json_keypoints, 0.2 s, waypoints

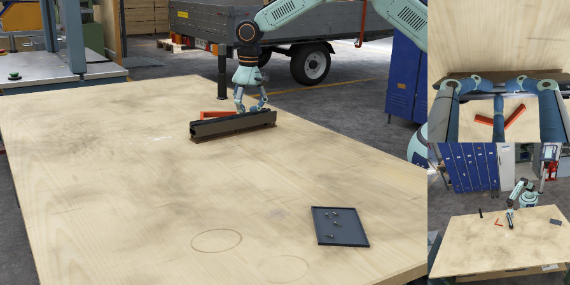R 435 -397 76, 5 0 -100, 89 -45 5, 24, tips 0 -20 132, 17 10 133, -18 10 133. Base. Camera 1168 827 489, -42 -84 -34, -89 45 -1
{"arm": {"points": [428.7, -396.3, 195.7, 414.9, -386.6, 74.8, 454.5, -406.4, 76.8], "thumb": [0.0, -19.8, 132.2], "index": [17.4, 10.3, 132.6], "middle": [-17.9, 10.0, 132.9]}, "base": [0.0, 0.0, 0.000]}

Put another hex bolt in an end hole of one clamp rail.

{"arm": {"points": [439.6, -348.4, 196.5, 429.8, -340.5, 75.8, 461.4, -356.2, 77.4], "thumb": [0.0, -15.4, 132.4], "index": [13.4, 7.3, 132.6], "middle": [-12.9, 8.0, 132.9]}, "base": [0.0, -0.6, 0.000]}
